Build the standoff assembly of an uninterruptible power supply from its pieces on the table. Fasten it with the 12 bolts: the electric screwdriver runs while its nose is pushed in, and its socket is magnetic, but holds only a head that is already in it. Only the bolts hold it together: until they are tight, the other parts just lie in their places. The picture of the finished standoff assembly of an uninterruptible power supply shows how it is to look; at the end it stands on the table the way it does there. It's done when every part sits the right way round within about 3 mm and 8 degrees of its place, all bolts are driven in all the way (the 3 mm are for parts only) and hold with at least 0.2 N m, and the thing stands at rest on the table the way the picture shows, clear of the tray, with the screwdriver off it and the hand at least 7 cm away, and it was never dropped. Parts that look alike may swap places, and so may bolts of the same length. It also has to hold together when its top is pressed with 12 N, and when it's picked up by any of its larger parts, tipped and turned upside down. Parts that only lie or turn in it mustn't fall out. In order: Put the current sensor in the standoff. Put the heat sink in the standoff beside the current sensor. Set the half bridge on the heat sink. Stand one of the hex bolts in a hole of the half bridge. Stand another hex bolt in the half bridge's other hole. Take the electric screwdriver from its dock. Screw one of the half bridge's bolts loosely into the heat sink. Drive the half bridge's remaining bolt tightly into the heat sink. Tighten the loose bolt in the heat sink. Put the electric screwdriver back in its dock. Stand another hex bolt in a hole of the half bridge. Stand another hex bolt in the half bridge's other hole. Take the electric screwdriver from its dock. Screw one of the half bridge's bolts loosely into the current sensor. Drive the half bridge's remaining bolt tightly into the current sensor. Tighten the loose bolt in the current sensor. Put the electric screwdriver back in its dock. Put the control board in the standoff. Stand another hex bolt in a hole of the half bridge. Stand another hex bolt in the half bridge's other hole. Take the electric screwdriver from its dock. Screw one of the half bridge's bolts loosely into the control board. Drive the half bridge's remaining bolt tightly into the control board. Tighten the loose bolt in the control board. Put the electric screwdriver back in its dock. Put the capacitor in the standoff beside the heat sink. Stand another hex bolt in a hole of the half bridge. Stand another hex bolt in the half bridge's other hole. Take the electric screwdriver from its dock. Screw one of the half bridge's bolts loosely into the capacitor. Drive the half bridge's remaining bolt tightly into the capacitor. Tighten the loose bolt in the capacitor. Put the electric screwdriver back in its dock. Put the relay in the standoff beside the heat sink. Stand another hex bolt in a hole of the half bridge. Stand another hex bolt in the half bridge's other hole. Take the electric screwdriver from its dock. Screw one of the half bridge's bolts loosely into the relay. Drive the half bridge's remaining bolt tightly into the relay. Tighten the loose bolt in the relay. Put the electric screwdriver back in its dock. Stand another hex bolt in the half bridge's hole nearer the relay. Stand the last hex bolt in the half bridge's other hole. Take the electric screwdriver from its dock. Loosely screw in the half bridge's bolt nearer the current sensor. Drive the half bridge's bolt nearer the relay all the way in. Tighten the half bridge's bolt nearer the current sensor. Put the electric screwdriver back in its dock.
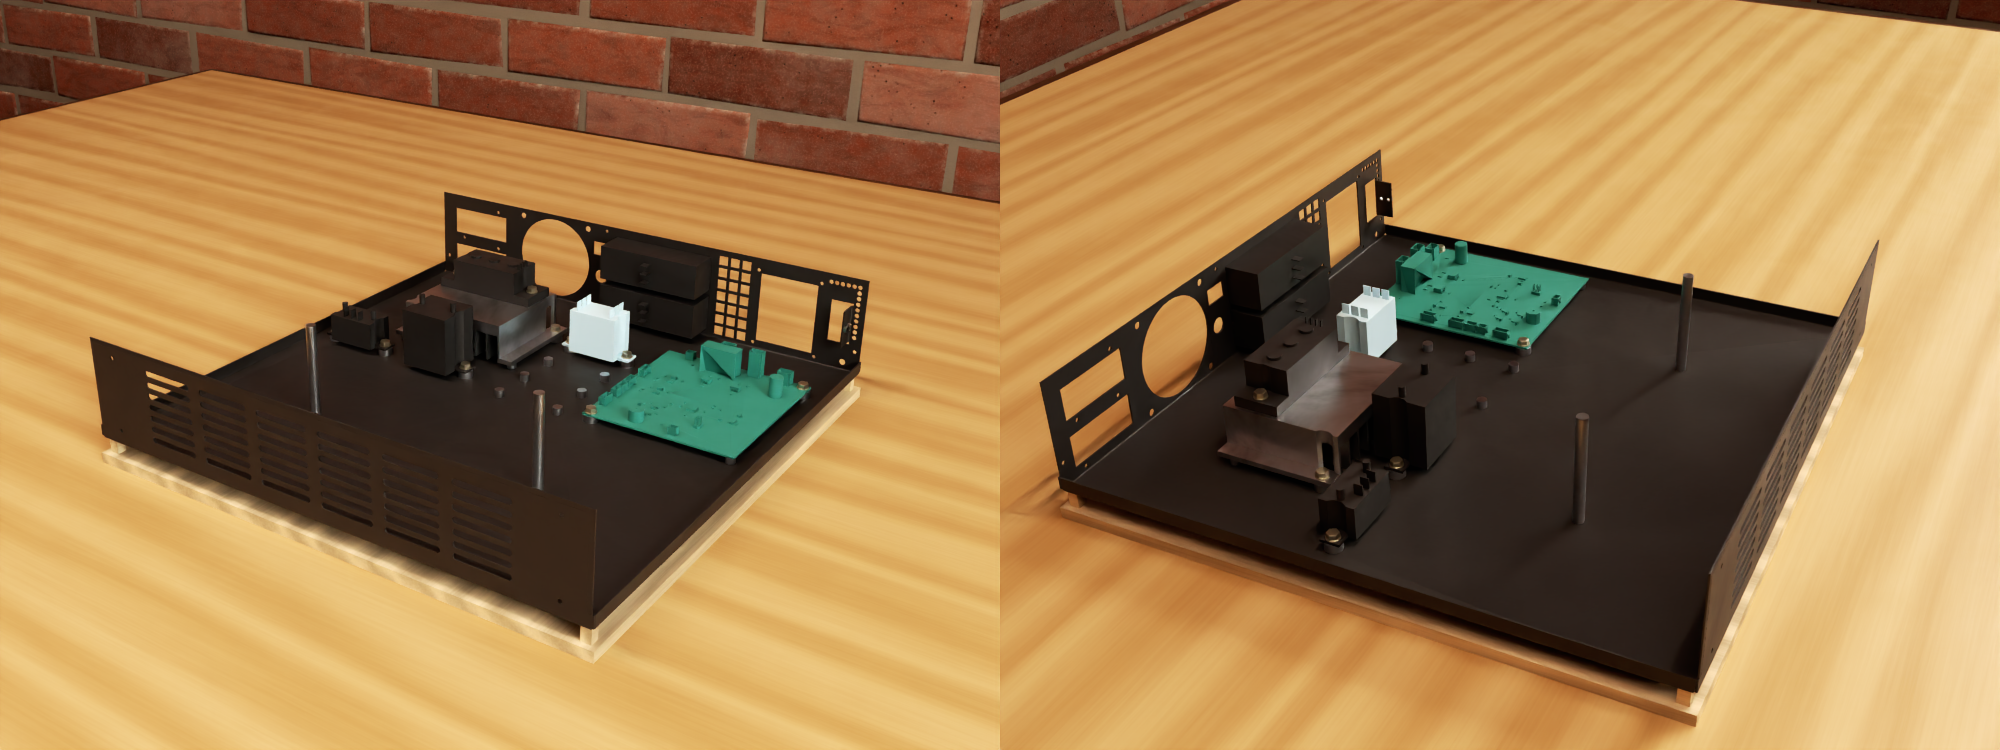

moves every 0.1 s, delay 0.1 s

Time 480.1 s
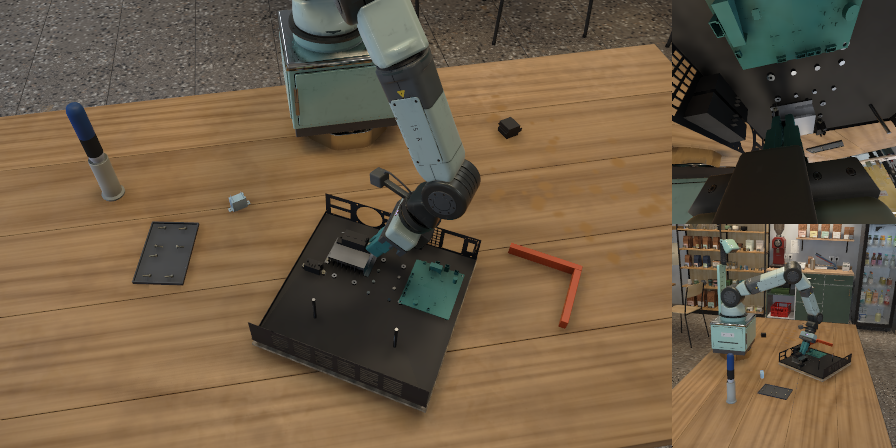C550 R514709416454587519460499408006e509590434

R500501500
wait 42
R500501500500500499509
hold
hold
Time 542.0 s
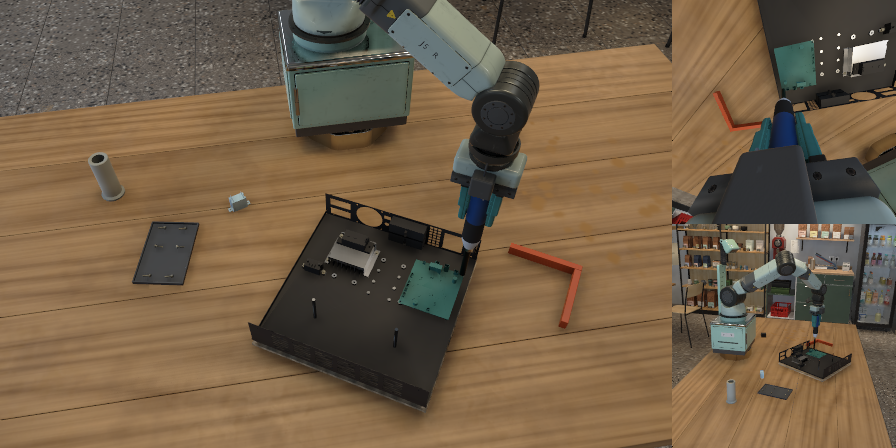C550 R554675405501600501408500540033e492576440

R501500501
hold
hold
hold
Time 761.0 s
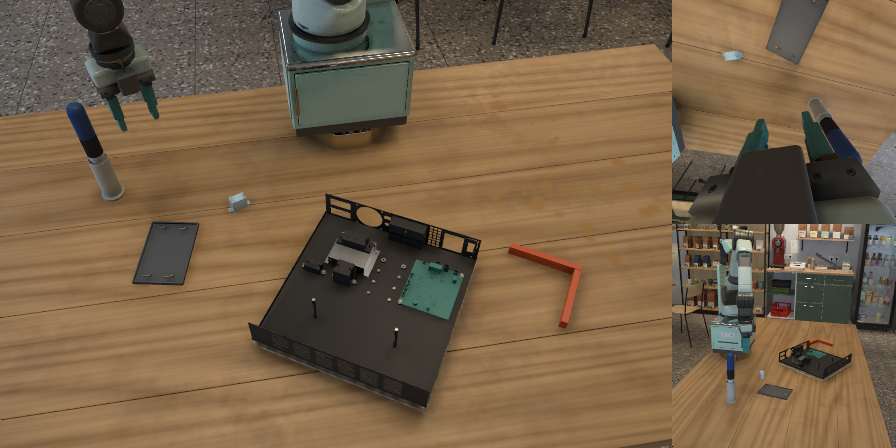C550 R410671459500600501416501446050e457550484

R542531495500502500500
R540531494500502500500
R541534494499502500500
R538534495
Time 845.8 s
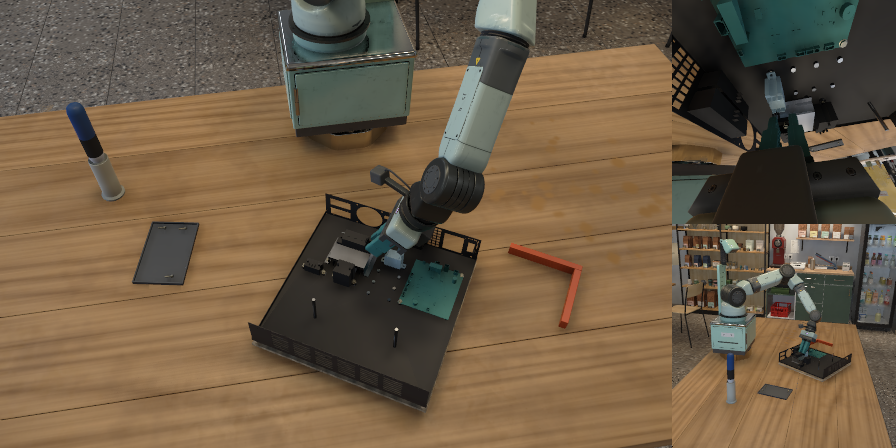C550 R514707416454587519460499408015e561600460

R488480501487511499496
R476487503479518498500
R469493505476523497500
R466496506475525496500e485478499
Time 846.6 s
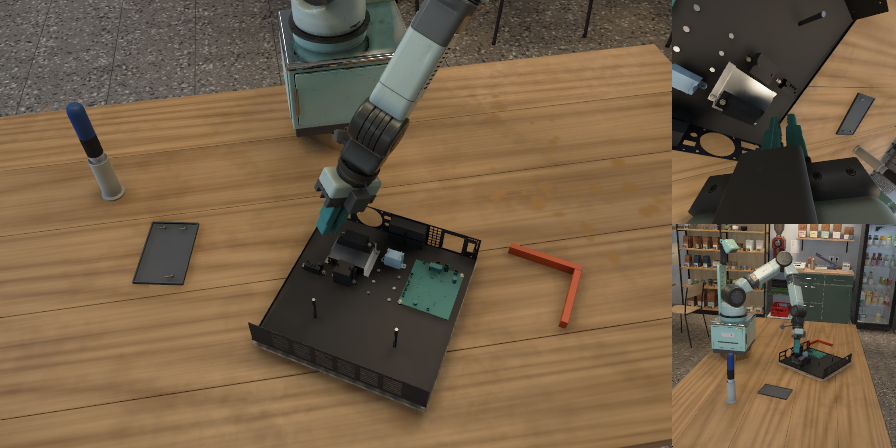C550 R491699420463592490415462463011e550580460

R459501510482530498500
R458502510483530498500
R459502509483529499500
R459502509483529499500
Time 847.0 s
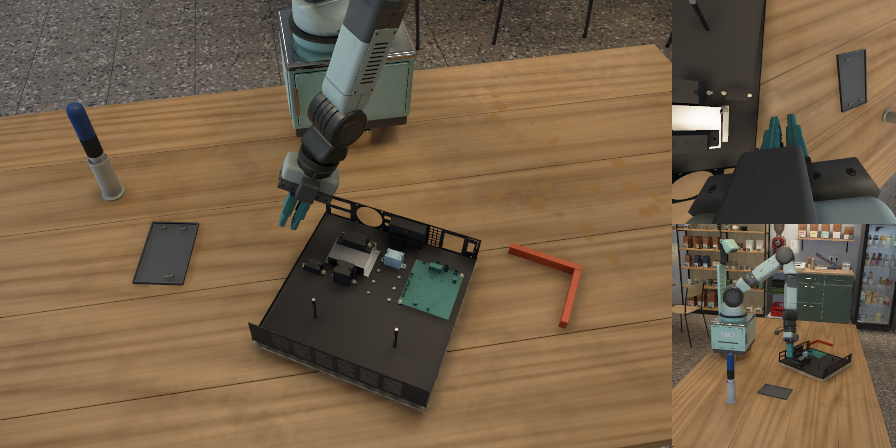C550 R473700424459590483409461515011e522571450

R459502509484529499500
R459503509484529500500
R459504510484529501500
R460504511485529502500
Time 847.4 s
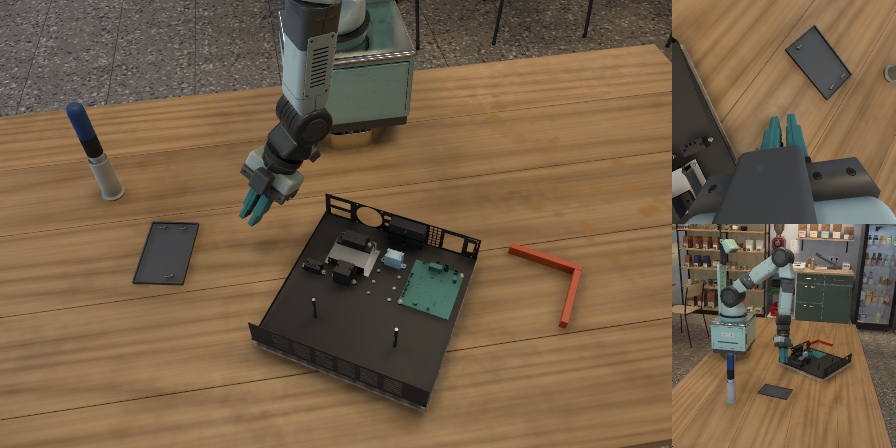C550 R455701428451585481427471562011e496570445

R460504511485528503500
R461506511486527505500
R462506511488527507500
R462506511489527510500e486522488
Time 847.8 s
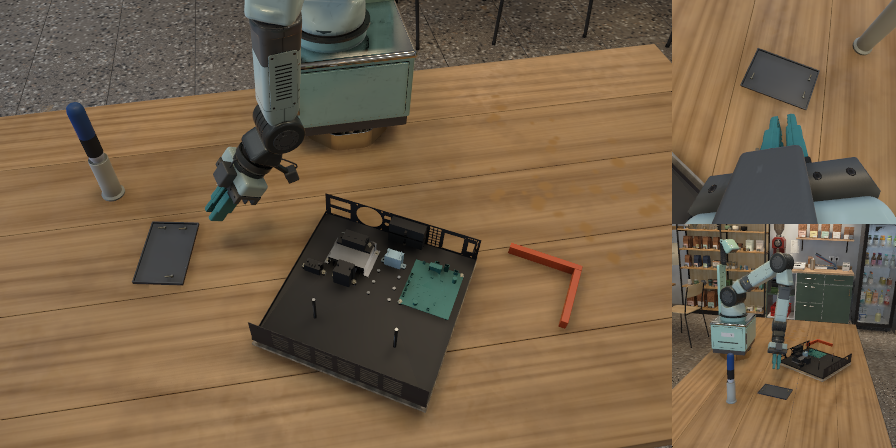C550 R437703433439578487461485591011e483575442

R465507512489524511500
R470508510491520511500
R476509508493515509500
R486512504495509506500
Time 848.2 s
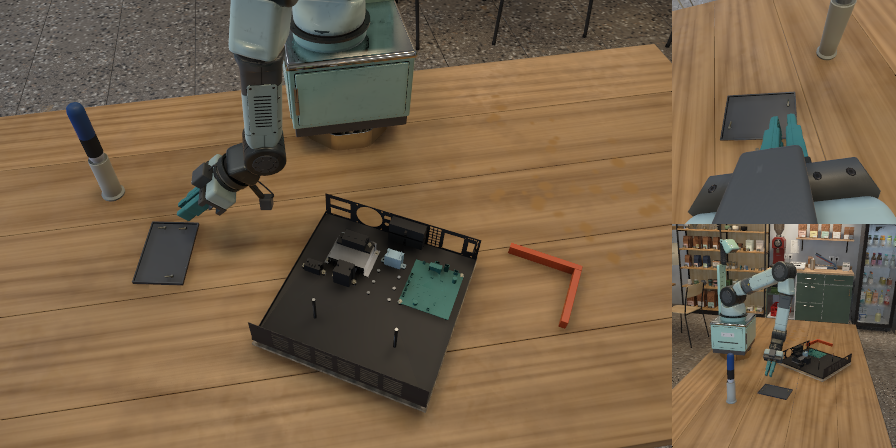C550 R424706437426568498494495600011e477585437

R494511502498504503500
hold
R500501500500500500500
hold
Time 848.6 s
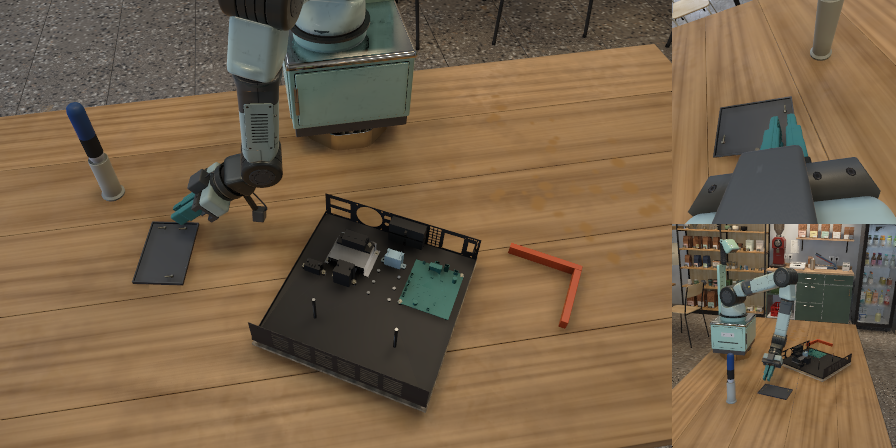C550 R420710438423563502503500600011e476592434

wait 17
R500502500500502500500
R500505500500504500500
R500506500500505500500
R500505500500505500500
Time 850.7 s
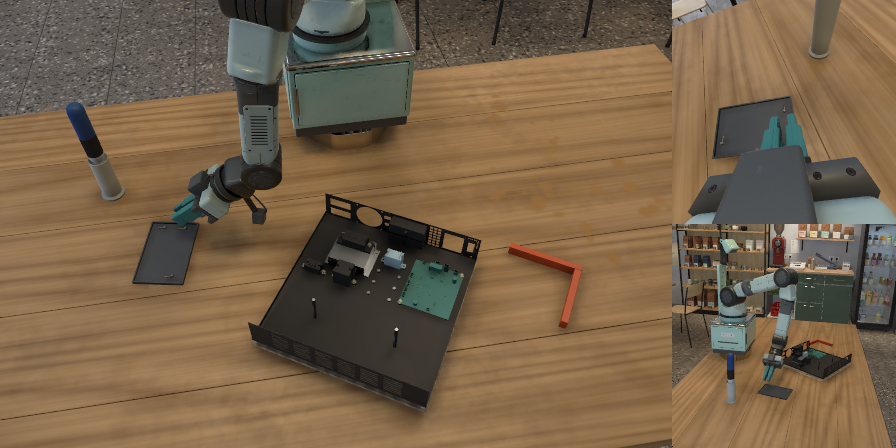C550 R420711438423563504505500600011e476593434

R500505500500505500500
R500505500500506500500
R500505501500506500500
R500505501500505500500
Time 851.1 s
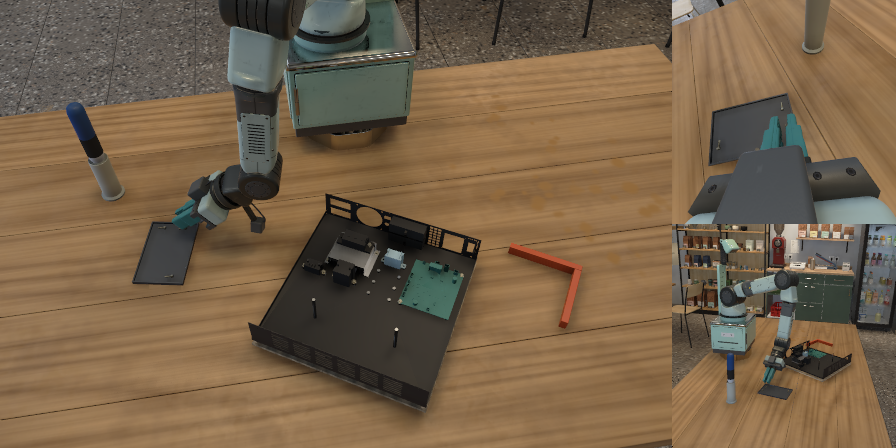C550 R420714438423563511514500599011e476595433

R500505500500503500500
R499504500
R499504501
R500504500
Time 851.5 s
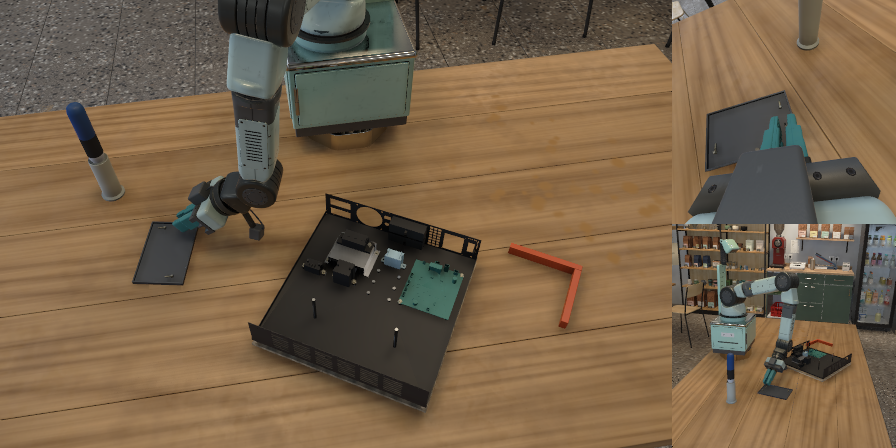C550 R420716438424563514518500598011e475598432

R500503499
hold
R500500499
R500500498
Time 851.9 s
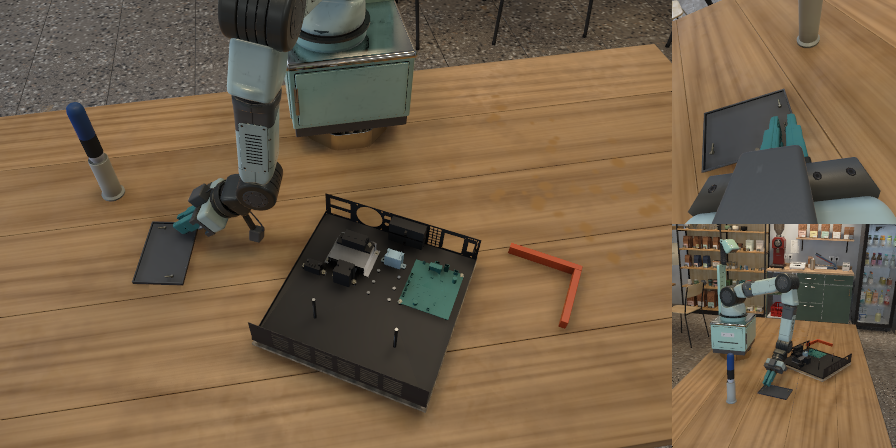C550 R420717438424563514518500598011e475599432

R500501498
R500503500
R500504500
R500504500
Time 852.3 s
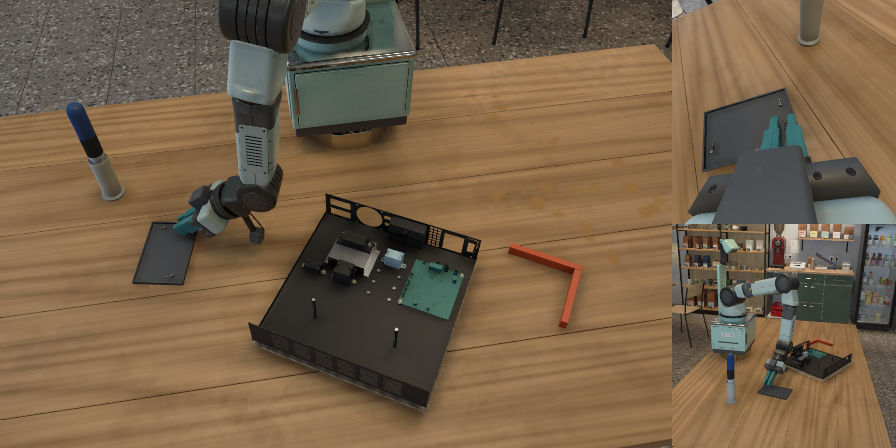C550 R420718437424563514518500598011e475599432

R500503500
R500500500
hold
R500500501
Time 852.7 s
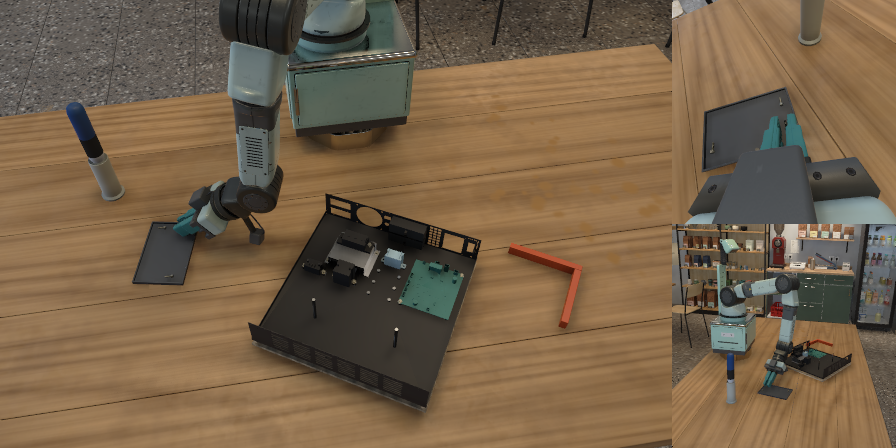C550 R420718437424563514518500598011e475600432

hold
hold
hold
R500500500500500500497
R500500500500500500507
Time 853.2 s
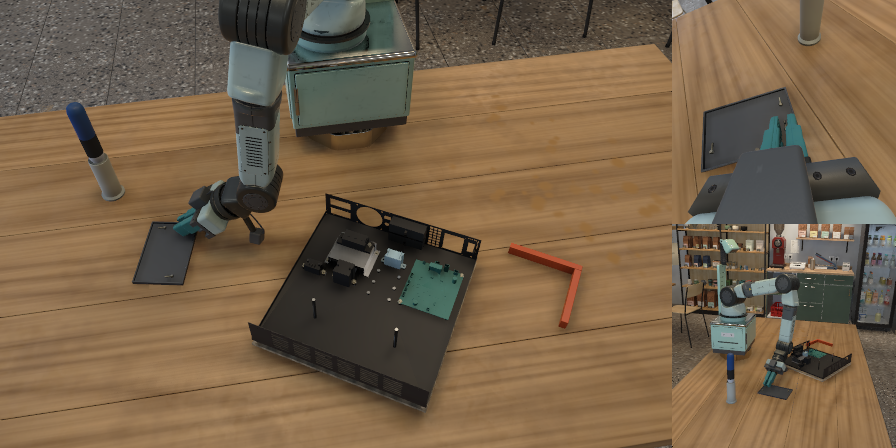C550 R420718437424563514518500598011e475600432

R500500500500500500507
R500500500500500500497
R500500500500500500497
hold
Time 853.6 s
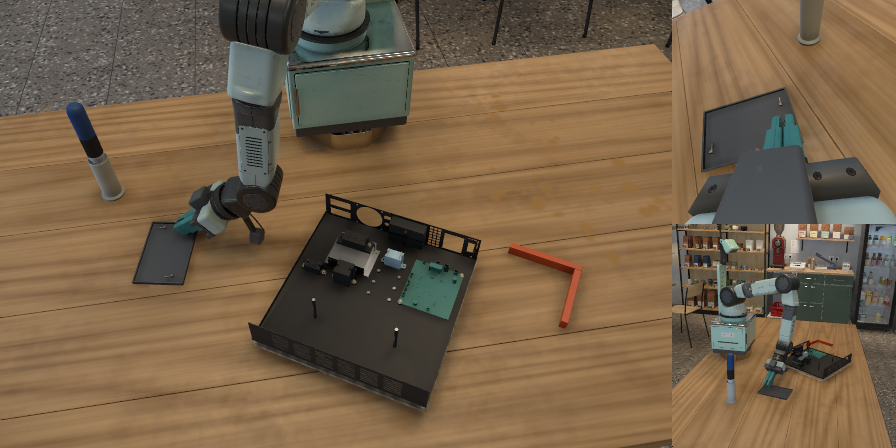C550 R420718437424563514518500598006e475600432

hold
hold
R500500500500500500507
hold
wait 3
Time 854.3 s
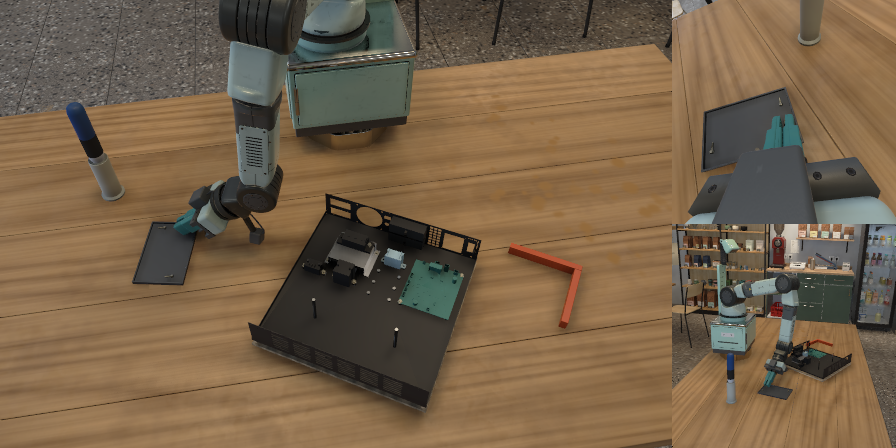C550 R420718437424563514518500598005e475600432

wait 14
R500497500
R500492500
R507485503499500498500
R519478507497501493500
R533480512496501488500
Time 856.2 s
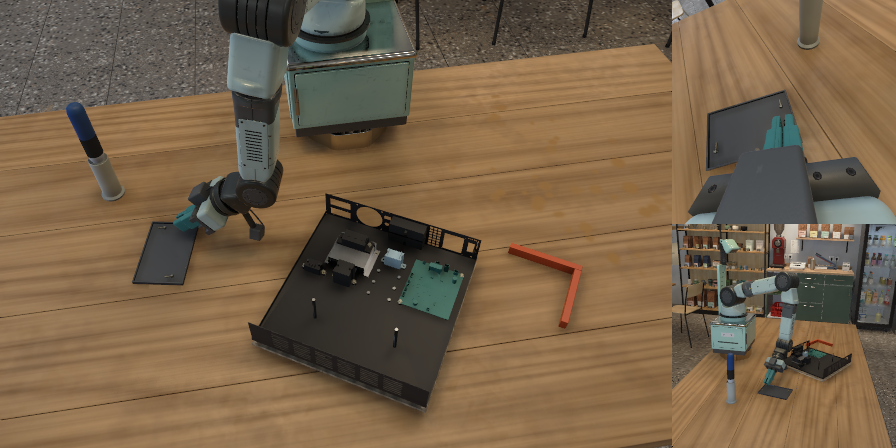C550 R421714438425564514518500598005e476596433

R544489515494502483500
R552495515492503479500
R556497511491503475500
R557496505491503472500e479468528
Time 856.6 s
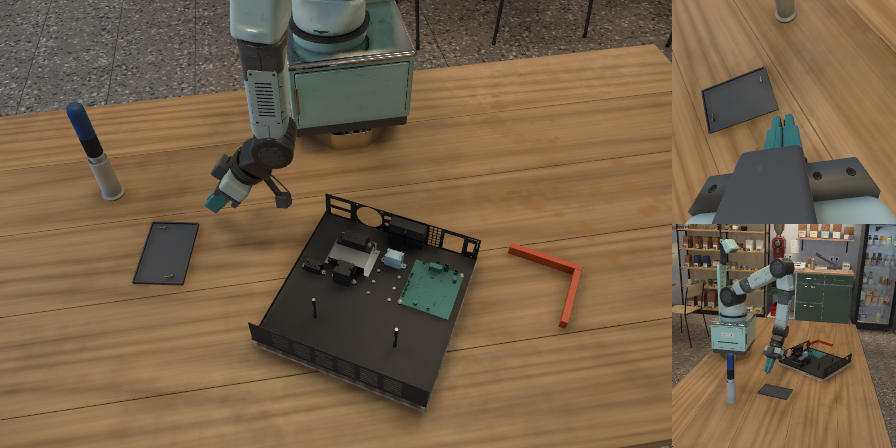C550 R439708444443582509522505598005e476579441

R558495500490504468500
R559494493490504465500
R559492487490504464500
R555490479490504465500
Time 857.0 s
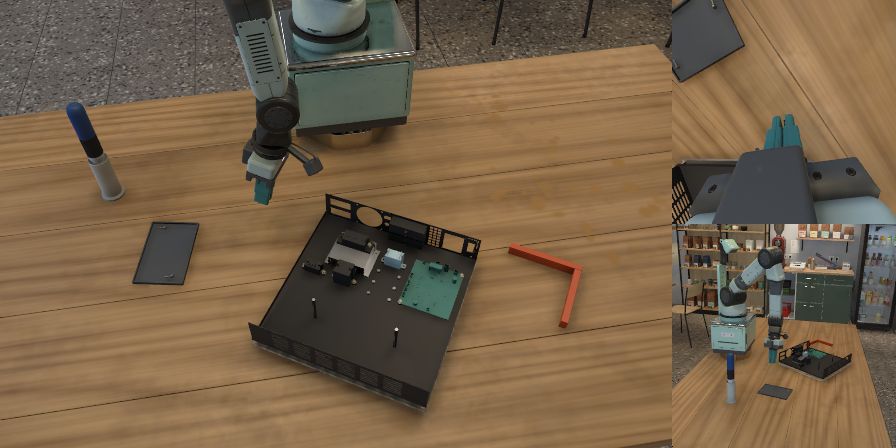C550 R465706444485599497530507595005e465567454

R550490469491504467500
R543492464493503471500
R536495464494503476500
R526501471496502484500
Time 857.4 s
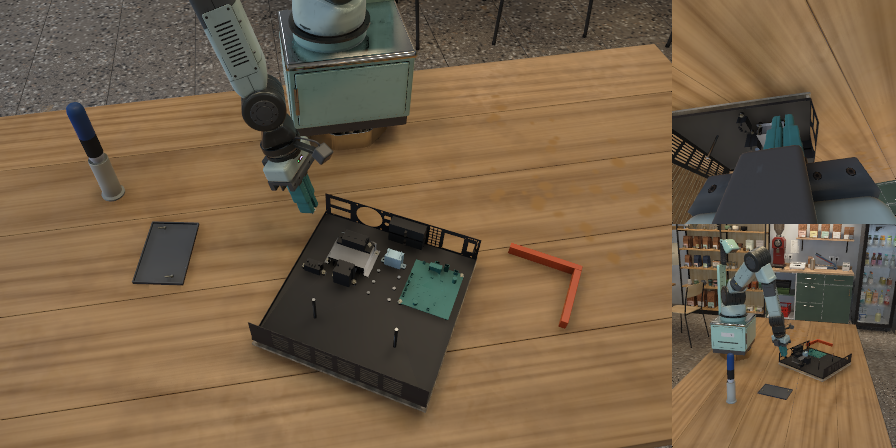C550 R487702432531594485537502593005e447571462

R517508481498501491500
R510509491499501496500
hold
R500501499
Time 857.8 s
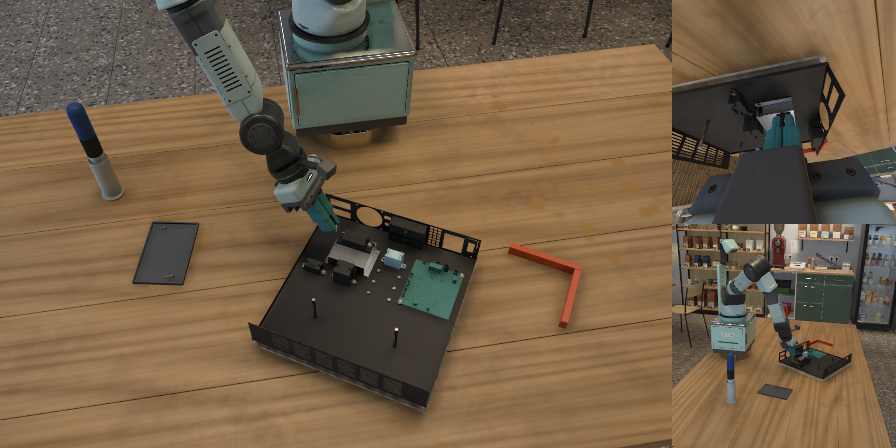C550 R495704424546587481539499592005e440580459

hold
hold
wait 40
R501501500
R502502499
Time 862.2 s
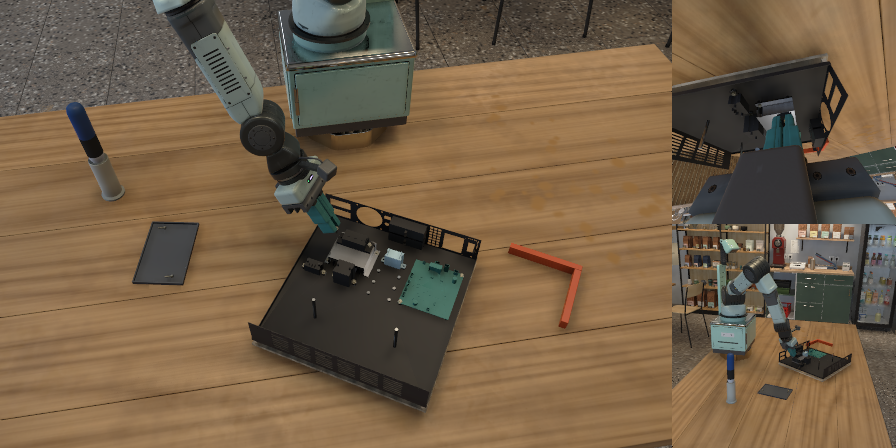C550 R495704424546587481540499592005e440581459

R503503499
R503503499
R503503499
R503503499
